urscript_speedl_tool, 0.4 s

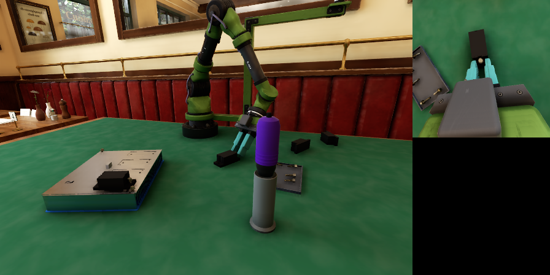R 98 258 628, -49 78 -38, -61 0 80, 19. Camera 283, -1 31 95, 100 4 0

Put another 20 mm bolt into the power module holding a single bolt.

speedl(in_tool([0.024, -0.006, -0.045, -0.03, -0.01, -0.08]), a=5)
rq_move(204)
